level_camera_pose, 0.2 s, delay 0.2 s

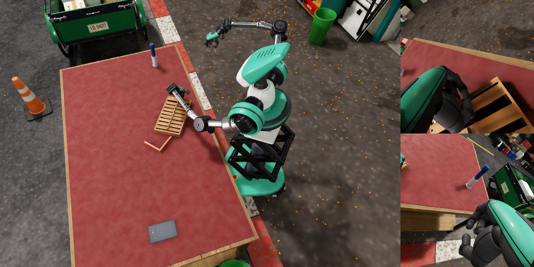R 53 1316 1635, 0 100 0, -98 0 21, 2, tips 18 34 106, 18 59 108, 6 43 74, -10 40 66, -21 39 59. L -160 1550 1360, 3 100 -6, -26 -6 -96, 0, tips 18 -39 106, 19 -52 107, 7 -43 71, -10 -41 63, -21 -40 57. Base. Camera 1579, -1 83 56, 100 2 0
R513829659500600500402500521002t500500500i500500500m500500500r500500500l500500500 L460887590503600494474494404000t500500500i500500500m500500500r500500500l500500500 B500500500

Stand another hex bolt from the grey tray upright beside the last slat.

Rt500501500 L460888590t500499500r500500501
